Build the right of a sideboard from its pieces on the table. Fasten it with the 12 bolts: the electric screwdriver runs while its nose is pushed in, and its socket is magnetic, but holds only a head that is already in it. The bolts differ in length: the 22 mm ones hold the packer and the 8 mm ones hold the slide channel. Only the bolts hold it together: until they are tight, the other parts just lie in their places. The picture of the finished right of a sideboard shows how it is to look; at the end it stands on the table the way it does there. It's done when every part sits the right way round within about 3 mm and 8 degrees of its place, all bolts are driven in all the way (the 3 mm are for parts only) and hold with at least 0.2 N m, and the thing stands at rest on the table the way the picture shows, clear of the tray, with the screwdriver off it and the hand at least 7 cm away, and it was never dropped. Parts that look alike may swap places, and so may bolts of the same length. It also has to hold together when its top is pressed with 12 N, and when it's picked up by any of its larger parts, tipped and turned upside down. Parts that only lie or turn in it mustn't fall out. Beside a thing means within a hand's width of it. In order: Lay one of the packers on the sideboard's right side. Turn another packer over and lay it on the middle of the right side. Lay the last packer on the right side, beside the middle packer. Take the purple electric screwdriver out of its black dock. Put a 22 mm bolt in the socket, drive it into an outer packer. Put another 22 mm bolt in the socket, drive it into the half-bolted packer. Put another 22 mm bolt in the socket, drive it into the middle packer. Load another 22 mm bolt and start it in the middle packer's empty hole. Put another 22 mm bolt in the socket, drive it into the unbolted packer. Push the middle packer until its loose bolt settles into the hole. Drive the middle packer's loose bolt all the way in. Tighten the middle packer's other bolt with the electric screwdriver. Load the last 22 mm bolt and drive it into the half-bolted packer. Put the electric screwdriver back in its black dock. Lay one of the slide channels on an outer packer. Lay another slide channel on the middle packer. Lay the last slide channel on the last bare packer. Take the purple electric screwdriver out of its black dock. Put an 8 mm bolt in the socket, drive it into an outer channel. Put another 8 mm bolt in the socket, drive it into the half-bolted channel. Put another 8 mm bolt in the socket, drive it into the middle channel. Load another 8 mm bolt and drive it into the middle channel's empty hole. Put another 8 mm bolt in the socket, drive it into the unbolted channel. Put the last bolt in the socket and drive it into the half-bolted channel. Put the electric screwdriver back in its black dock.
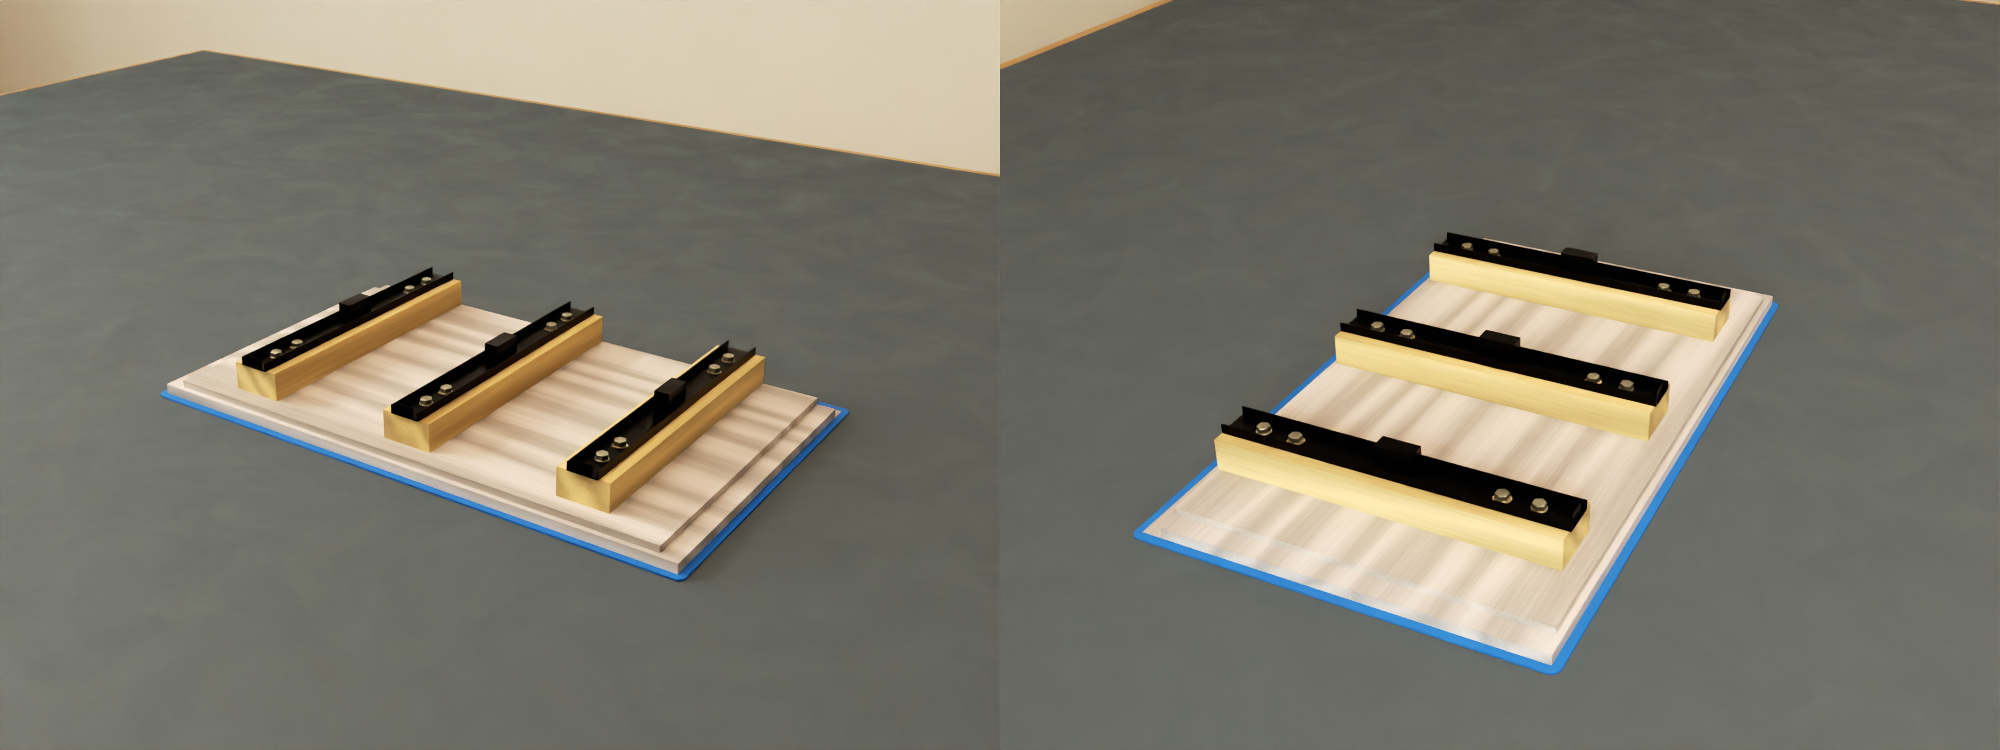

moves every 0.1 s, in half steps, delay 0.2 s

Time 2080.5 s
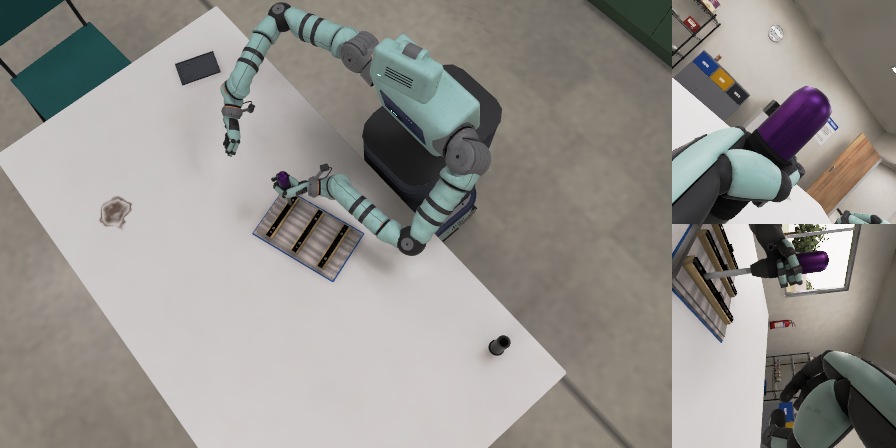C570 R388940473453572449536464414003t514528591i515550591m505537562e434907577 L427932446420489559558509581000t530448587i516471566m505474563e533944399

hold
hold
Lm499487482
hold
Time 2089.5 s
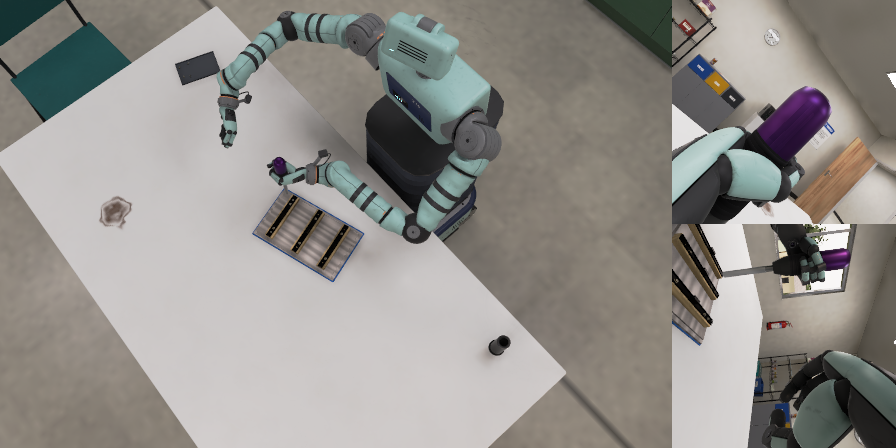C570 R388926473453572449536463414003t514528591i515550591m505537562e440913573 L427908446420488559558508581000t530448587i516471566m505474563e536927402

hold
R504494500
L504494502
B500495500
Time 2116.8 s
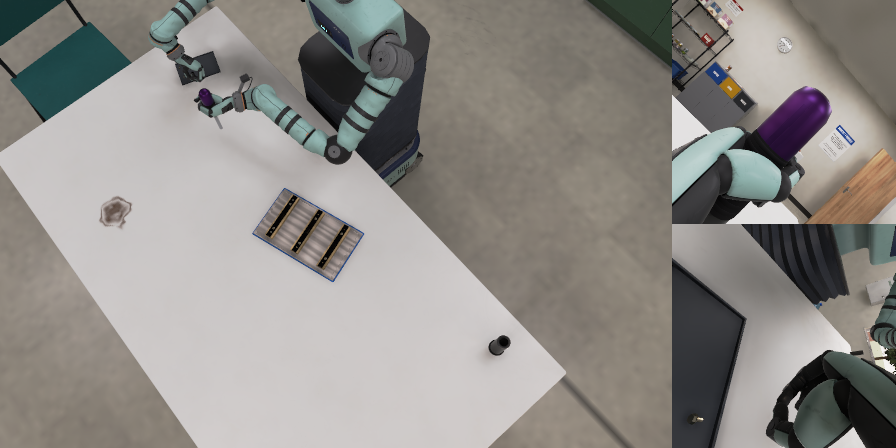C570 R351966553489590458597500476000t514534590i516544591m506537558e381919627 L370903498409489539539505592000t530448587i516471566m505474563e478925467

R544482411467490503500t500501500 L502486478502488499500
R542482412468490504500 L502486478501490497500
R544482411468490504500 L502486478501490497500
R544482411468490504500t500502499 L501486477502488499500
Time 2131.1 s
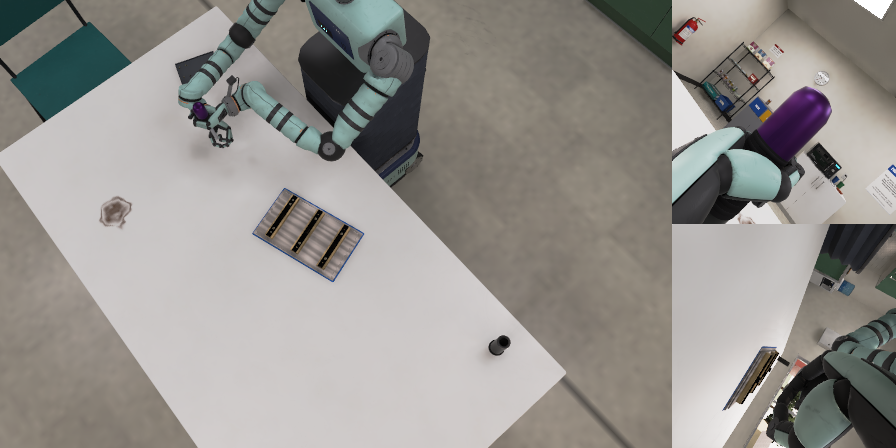C570 R380955484502533406600501502000t514534590i516544592m506537558e395938585 L368896480401490509509500600000t530448587i516471566m504474563e473922468

Lm500487483
hold
Lm501487483
hold
hold
Li500492476
hold
Lt498489493
hold
hold
hold
hold
Li501492476
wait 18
Lt498489493
hold
hold
hold
Lm500487483
hold
hold
hold
hold
hold
hold
hold
hold
hold
hold
hold
hold
hold
hold
hold
hold
hold
R500496504502502499500t501504498i501497498
R493498520506508494500t502510495i502492495e492500523
R484500541511518487500t502511494i502490494m500500498
R473504566517528481500t503516489i503486490m500500497
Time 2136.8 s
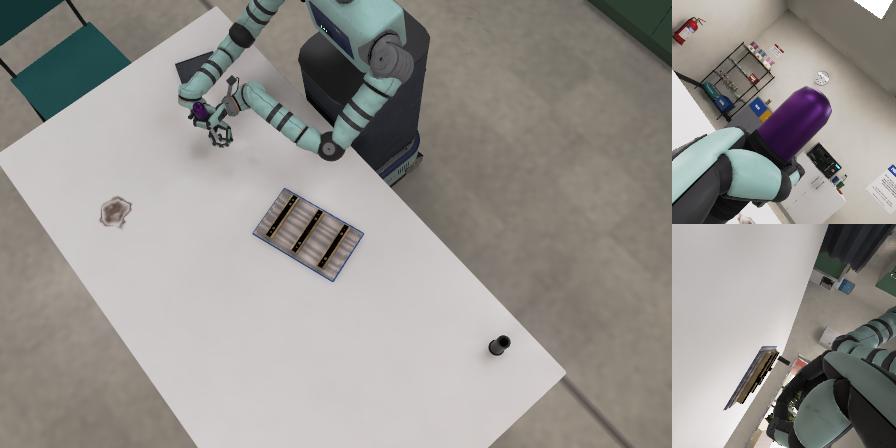C570 R379955486500535406600499499000t515535590i516543591m506537558e395938587 L368896480401490509509500600000t530448587i516471566m505474563e473922468

R466506581521534477500t503517488i503485489m500500498
R464504587522538474500t502512492i502490493m500500501
R463504585524538473500t500503497i500498498m500500504
R462508583524536473500t500497500i499504501m499500505
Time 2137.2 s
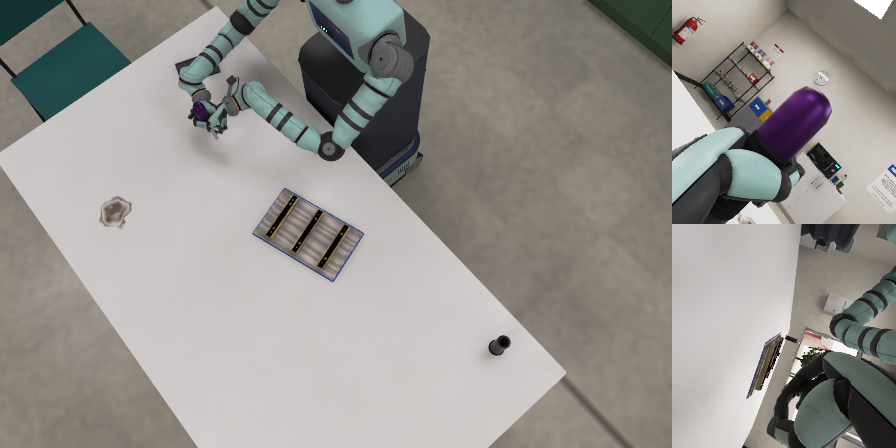C570 R371957503484550415595484472000t515536590i516543591m506537556e395941606 L368896480401490509509500600000t530448587i516471566m505474563e473922468

R461510582522538474500t500496500m499500505
R460506580522538474500m500500502
R460504580524538473500t500497500i500502500m500500501
R459506583524538473500
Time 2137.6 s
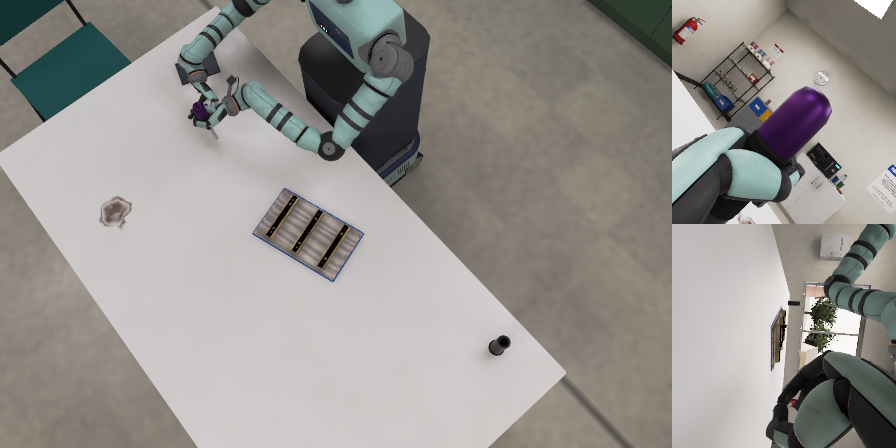C570 R361960523474569432577473443000t515532590i515547592m505536562e395938623 L368896480401490509509500600000t530448587i516471566m505474563e473922468

R459508583523536476500
R461510582523536476500i500501500
R462508579524538473500
R463508581524538473500
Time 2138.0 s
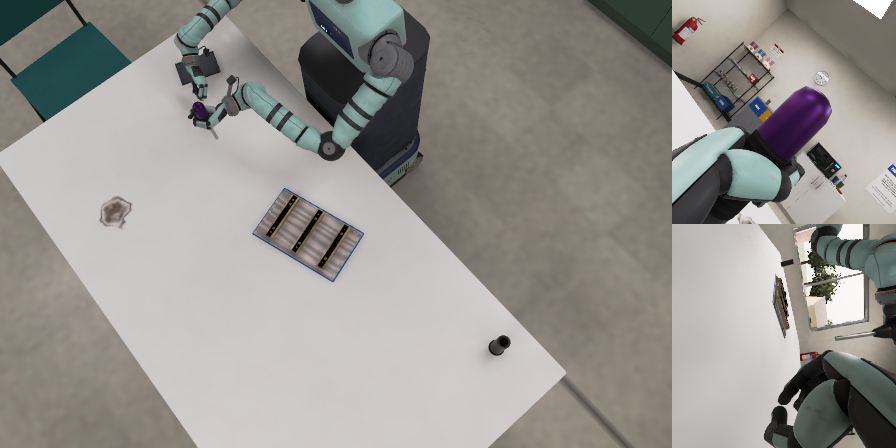C570 R352963542473585454551472419000t514531590i516548591m505536562e394931637 L368896480401490509509500600000t530448587i516471566m505474563e473922468

R462510583525538475500t500499500i499501500
R459510583525538475500
R459510583525538475500
R458508581525538475500i500501500
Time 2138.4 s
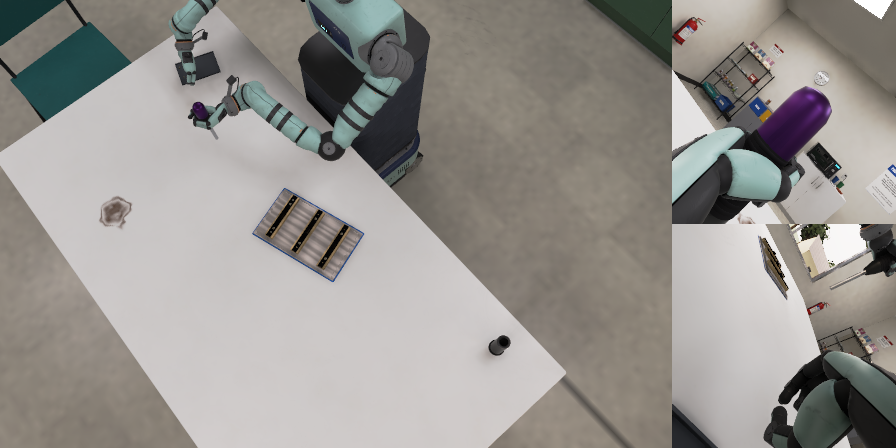C570 R343966561482596478519482404000t514530590i515549592m505536562e392921646 L368896480401490509509500600000t530448587i516471566m505474563e473922468

R459508578523536476500
R468506562519528480500
R478504542513520486500
R491500521508510493500
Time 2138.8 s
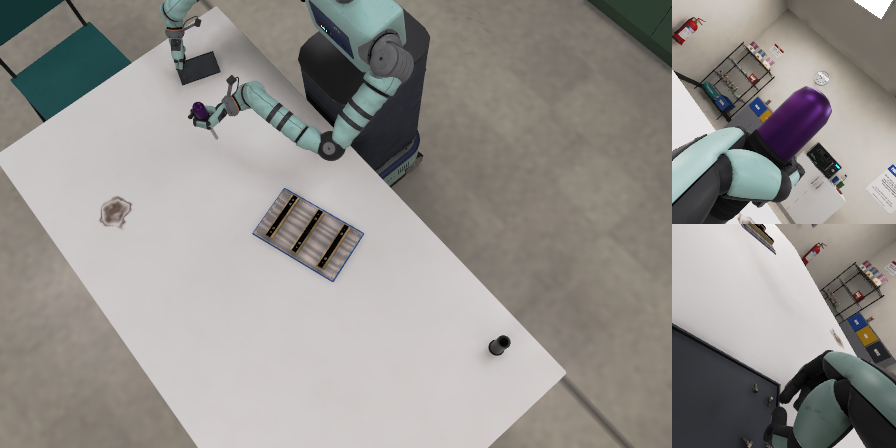C570 R334969578498600497491497400001t514530590i515550592m505536562e390912649 L368896480401490509509500600000t530448587i516471566m505474563e473922468

R501496506
R503496501501500502500
hold
hold
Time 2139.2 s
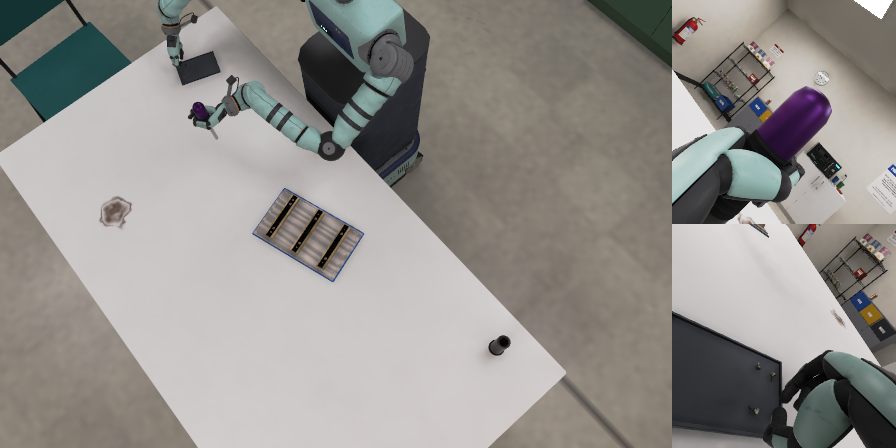C570 R333970581501600500487500401001t514530590i515550592m505536562e389911649 L368896480401490509509500600000t530448587i516471566m505474563e473922468

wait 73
Lm500487482
hold
hold
hold
hold
hold
hold
hold
hold
hold
hold
hold
hold
hold
hold
Lm500487483
hold
hold
hold
hold
hold
hold
Li501492476
hold
hold
hold
hold
hold
hold
R506500499
R513512499500496500500
R518520499501494502500
R515520498499496503500
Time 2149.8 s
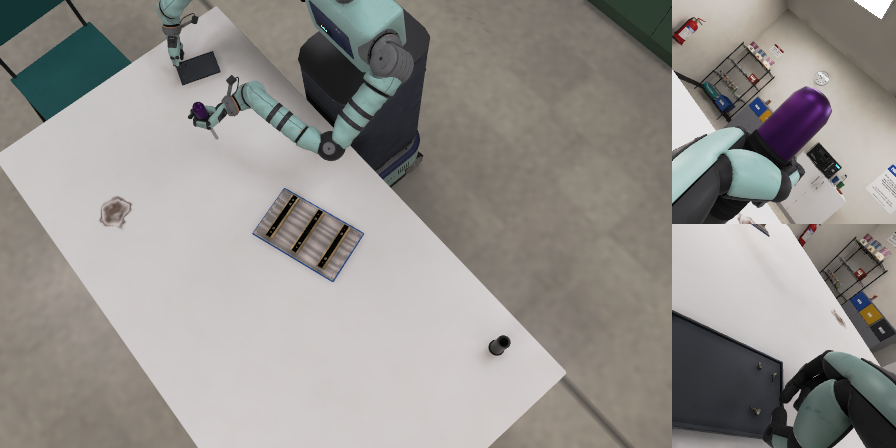C570 R334971581500600500488500401001t514530590i515550592m505536562e389912649 L368896480401490509509500600000t530448587i516471566m504474563e473922468

R512518500
R507514501500498500500
R504508500
R502502499
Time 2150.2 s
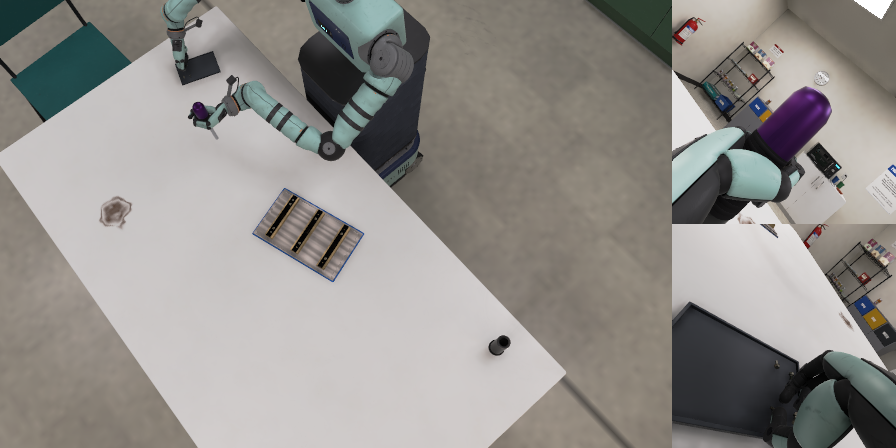C570 R336976581500600500490500400001t514530590i515550592m505536562e391915649 L368896480401490509509500600000t530448587i516471566m504474563e473922468

Lm501487483
hold
Rt500504501i500496501
hold
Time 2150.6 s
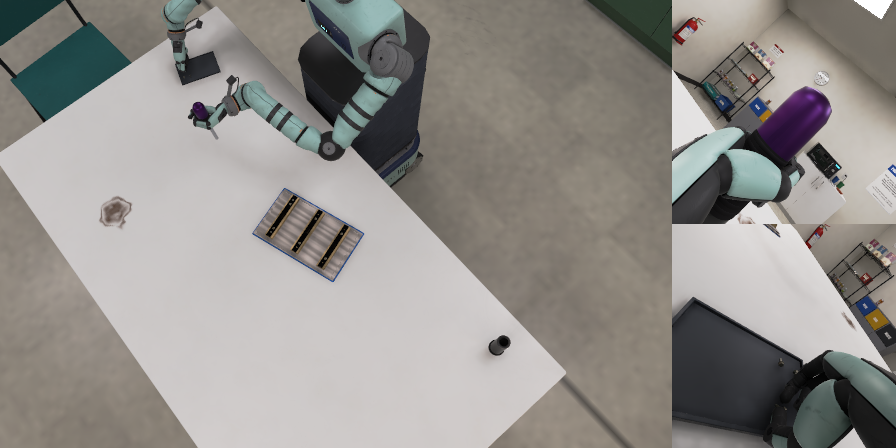C570 R336977581500600500490500400001t514530590i515550591m505536562e391916648 L368896480401490509509500600000t530448587i516471566m505474563e473922468

Rt500504500i500495500
Rt500504500i501495500
Rt500500499i500499500 Lm500487483
Rt501502498i501498498m500500499
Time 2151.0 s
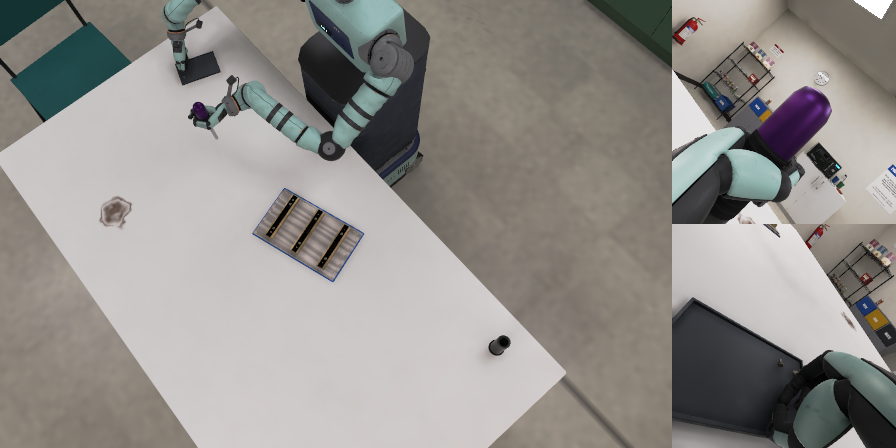C570 R336977581500600500490500400000t514534591i516545592m505536562e391916648 L368896480401490509509500600000t530448587i516471566m505474563e473922468

Rm500500497
Ri500497499
Ri500497499m500500497
Rm500500497
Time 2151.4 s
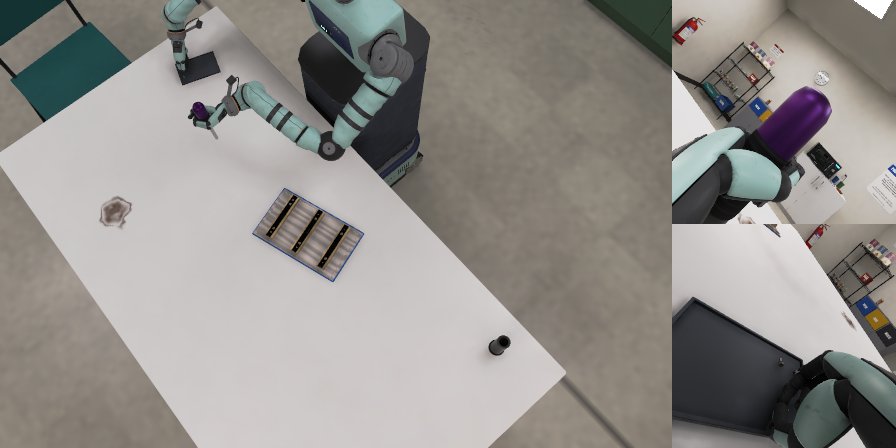C570 R336977581500600500490500400000t515534590i516545591m505536560e391916648 L368896480401490509509500600000t530448587i516471566m505474563e473922468

Rt500503499
hold
Rm500501499
hold
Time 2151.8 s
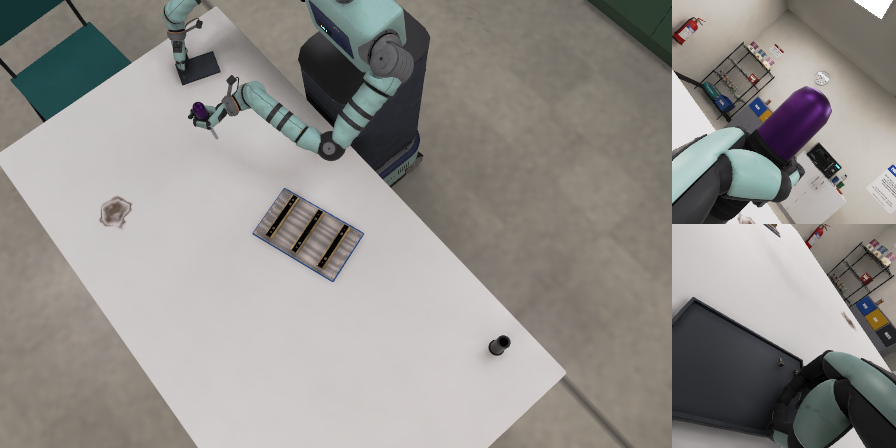C570 R336977581500600500490500400000t515533590i516544591m505536557e391916648 L368896480401490509509500600000t530448587i516471566m505474563e473922468

hold
hold
Lm499487483
hold
hold
hold
hold
hold
Lm501487483
hold
Li500492476
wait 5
Li501492476
hold
hold
hold
hold
R504494500t500502499 L505494497500502500500
R505492502i500498499 L511492491500506500500
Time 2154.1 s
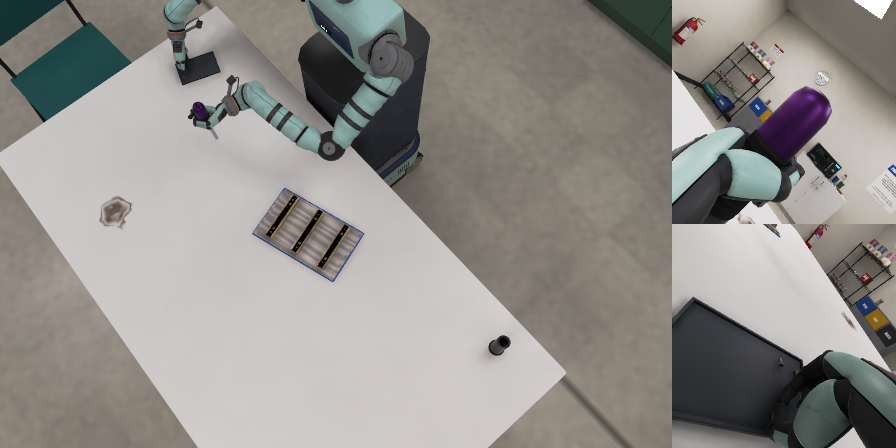C570 R336977581500600500490500400000t515533590i516544592m505537556e391916648 L368896480401490509509500600000t530448587i516471566m505474563e473922468

R509484495499496507500 L516490488500510500500
R518472478499490519500m500499501 L518490487500510500500
R526468460498484524500t500501500i500499499 L520488486500510500500
R534470446498476524500m500500502 L522488485500512500500
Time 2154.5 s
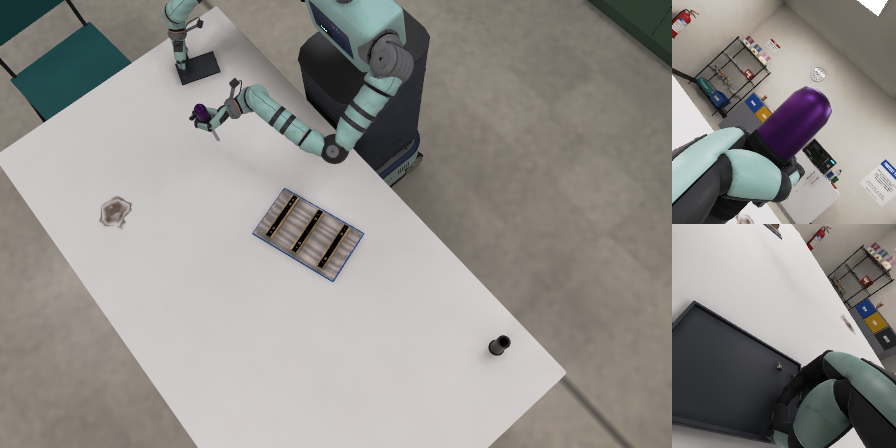C570 R337974579493600500494500400000t515533590i516544592m505537556e391914650 L370895478402489515515500599000t530448587i516471566m505474563e477922465

R538476437497472523500 L524490482498514501500
R538476433497470523500m500500501 L527488478498518501500m500487483
R538476433496470521500 L530486476500520500500
R539478434494470522500 L533486477500520500500
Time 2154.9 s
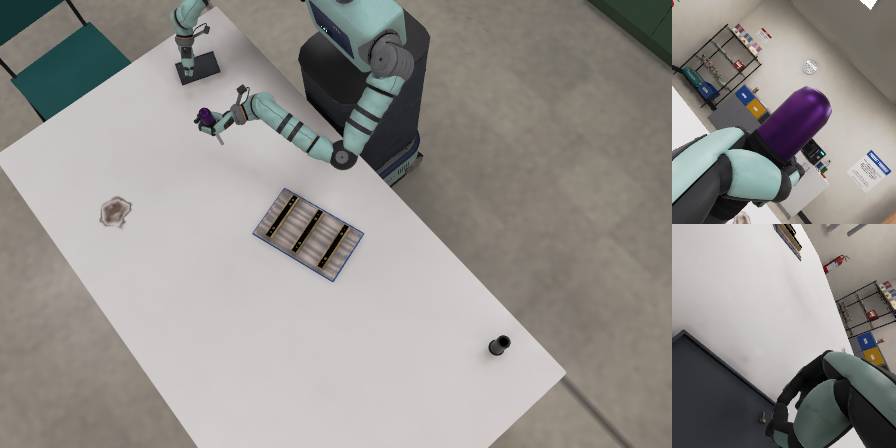C570 R344969565475597495515498401000t515534590i516545592m505537558e391915649 L375893475404488526526500597000t530448587i516471566m505474563e485920458

R540478436493470520500 L531484478498520501500
R540478436492472518500m500500501 L529482482498522501500
R540478436489472518500 L525484483500522500500
R539478434487470517500 L523484487501520502500e535472473
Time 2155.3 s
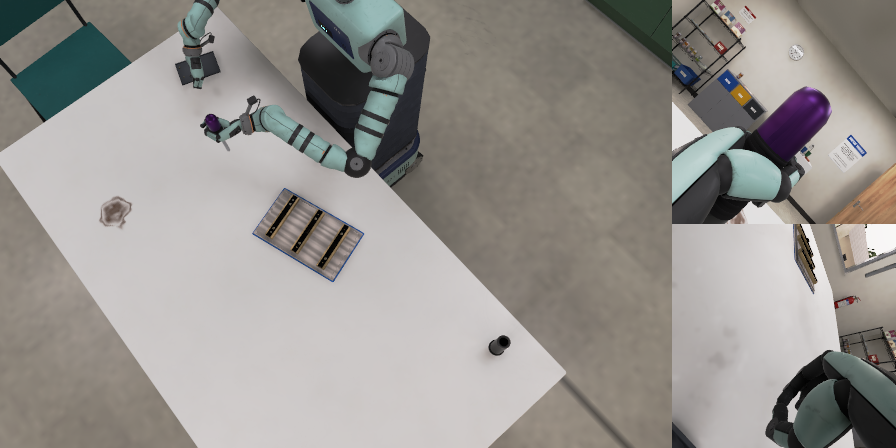C570 R352965550463591483537498407000t515534590i516545591m505537558e389919643 L381891470409487541541501591000t530448587i516471566m505474563e495917451

R536476434483470514500 L523486487499520503500e533464472
R534474435482472513500 L523486487498522501500e533460472
R534472435480472514500 L518484492498522501500e527460478
R535472436480472514500 L512484500498522501500e514464485
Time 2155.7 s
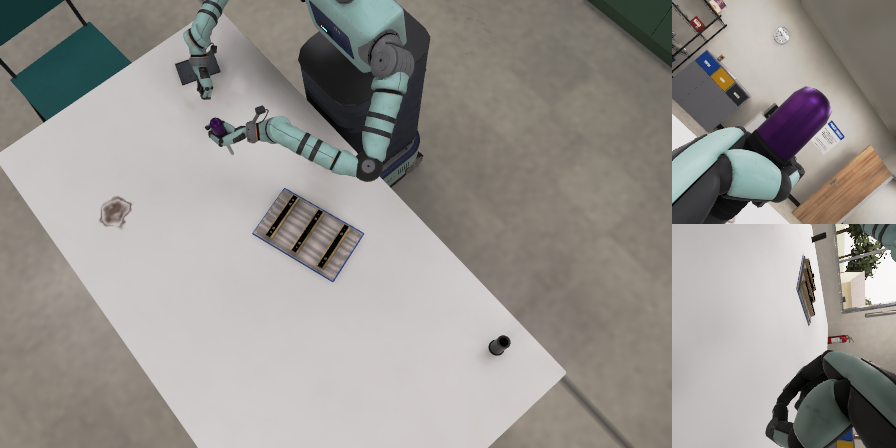C570 R359960535459584464557493418000t515534590i516545591m505537559e388925636 L386888468417486554555501584000t530448587i516471566m505474563e503910445

R536474438481472511500 L507486505498522501500e507468487
R536476438481470511500 L504486507498522501500
R535476436480470514500 L501484506498520501500e499478494
R533474433480472514500 L502482508498520501500
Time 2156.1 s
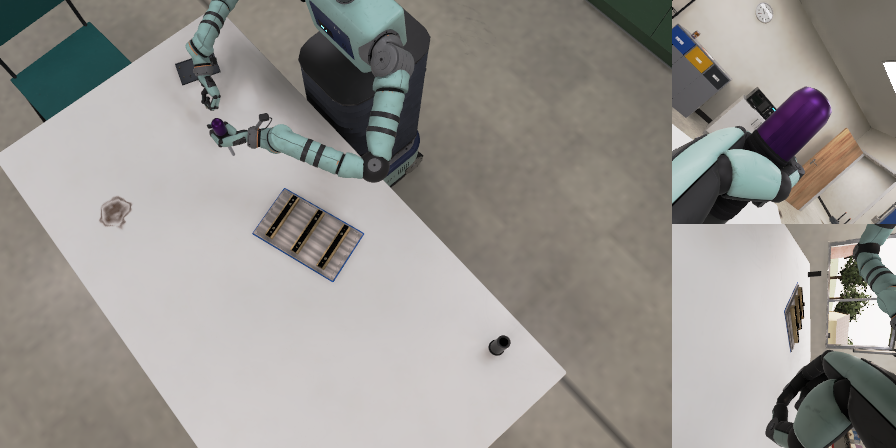C570 R367955519462573443575488435000t515534590i516545591m505537559e388930626 L387886469428484567568503573000t530448587i516471566m505474563e505904442

R534474435480472514500 L501484513498522501500
R535474436480472514500 L496484518498522501500
R534472437481472511500 L492482523498522501500
R534472437481470511500 L489484525498522501500e473506509
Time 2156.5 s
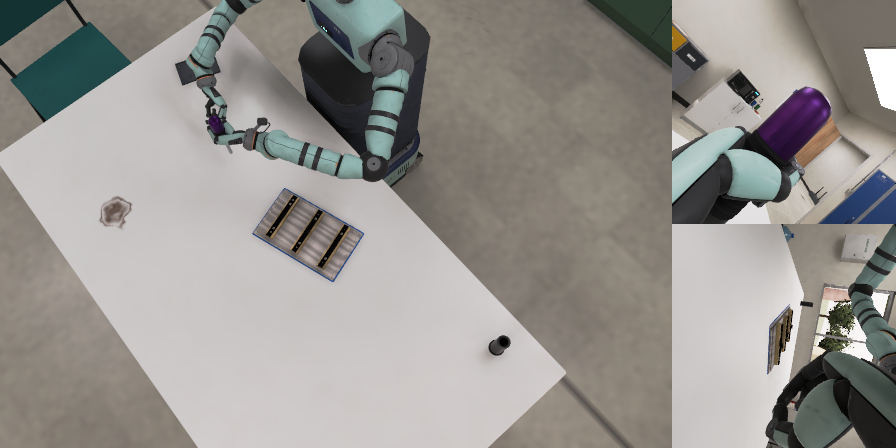C570 R374949503469559425588489455000t515534590i516545591m505537559e388933613 L387883472440484578579504561000t530448587i516471566m505474563e503902442

R533474436480470514500 L490486524498520501500
R532476434480472514500 L494488517499518498500
R533474433482472513500 L497486515500514500500
R534474435482472513500 L497486515498512501500
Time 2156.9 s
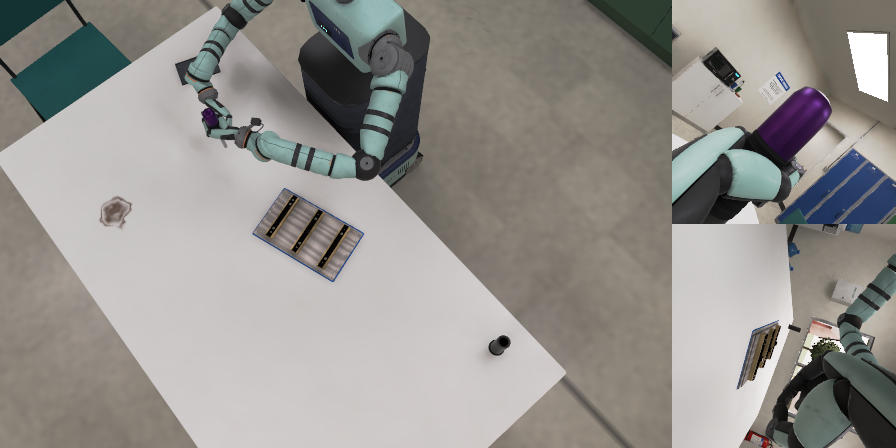C570 R381944488483545412597492478000t515534590i516545591m505537559e389935598 L384881477453484587588505548000t530448587i516471566m505474563e498904444

R529478442482476513500 L497488515498512501500
R523482455486482508500 L496490514498510501500
R515486473491488505500 L497490511498508501500e482516513
R507492492
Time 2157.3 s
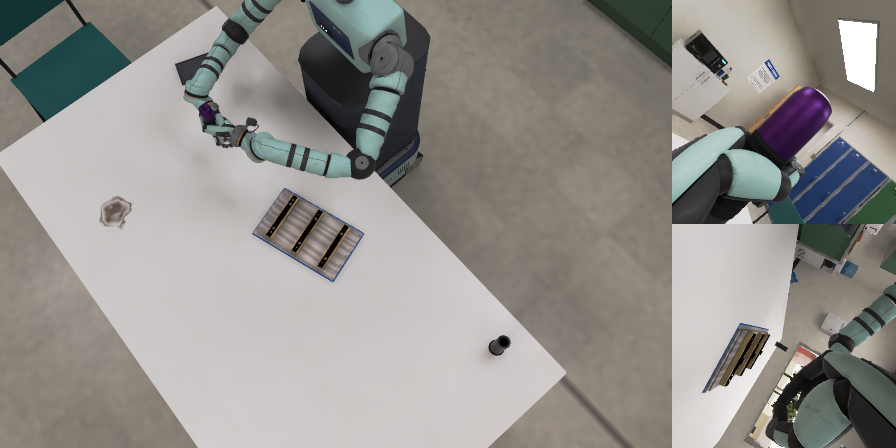C570 R388939474498532405600499497000t515534590i516545591m505537559e391932582 L383879479461483591592506540000t530448587i516471566m505474563e494905446

R503494501
hold
Li501492476
hold
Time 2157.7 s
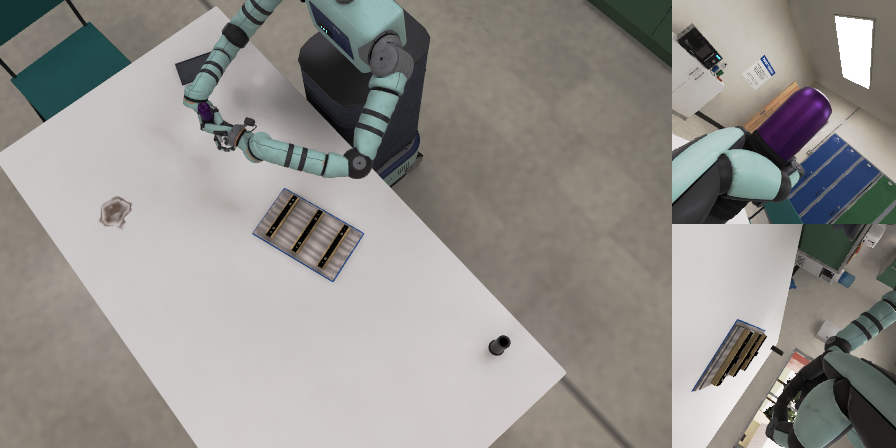C570 R388938473499531405600500499000t515534590i516545591m505537559e391932580 L383878480463483591592506538000t530448587i516471566m505474563e493907447

hold
L502496503
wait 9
Lm499487483
hold
hold
hold
Lm500487483
Lt499489493
hold
Lm501487483
hold
hold
hold
hold
hold
hold
Lt498489493
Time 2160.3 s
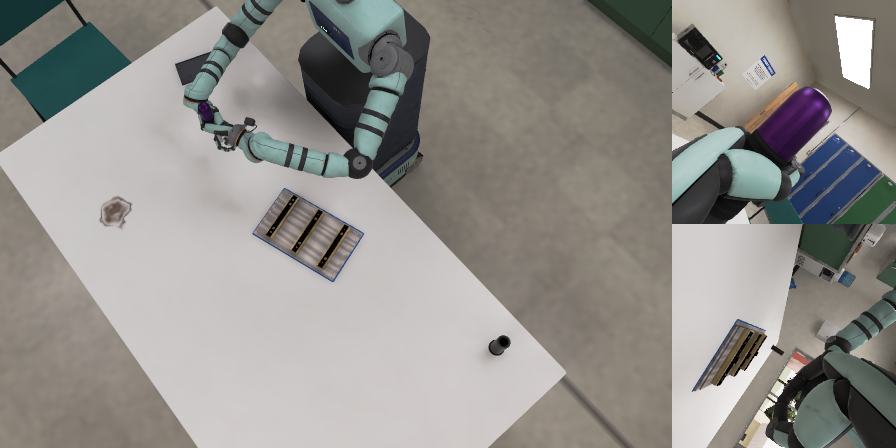C570 R388939473499531405600500499000t515534590i516545591m505537559e391932581 L383879480463483591592506538000t530448587i516471566m505474563e493907447

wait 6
Rt500501499
Lm499487483
hold
hold
hold
hold
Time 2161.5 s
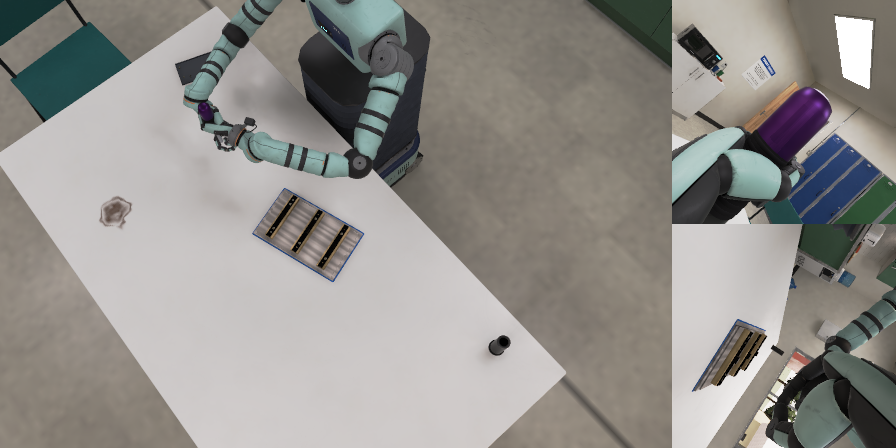C570 R388939473499531405600500499000t515534590i516545591m505537559e391932581 L383879480463483591592506538000t530448587i516471566m504474563e493907447

hold
Lm500486483
hold
hold
Lm501486483
hold
Lt497489493
hold
hold
Li500492476
hold
Lt498489493
hold
hold
Li501492476
Lt499489493
hold
Lm499486483
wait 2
